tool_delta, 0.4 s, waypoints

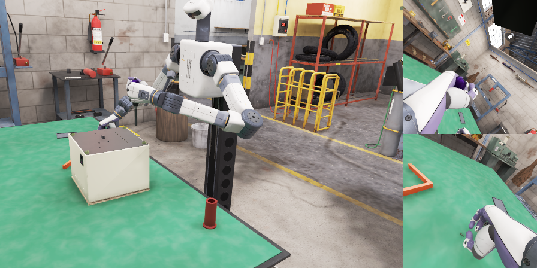R -485 619 1648, -1 98 -18, -99 -4 -12, 0, tips 17 36 107, 19 58 108, 6 43 74, -9 40 66, -22 39 59. L -268 241 1301, -45 -8 89, 88 14 46, 0, tips 35 -64 102, 20 -38 67, 5 -37 67, -9 -33 63, -22 -31 60. Base. Camera 655, 2 32 95, 100 -5 0

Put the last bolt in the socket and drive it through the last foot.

R497499513498501513500t500500500i500500500m500500500r500500500l500500500 L501500500500499500500t499499500i501494491m500490492r498489491l500492487 B500500500
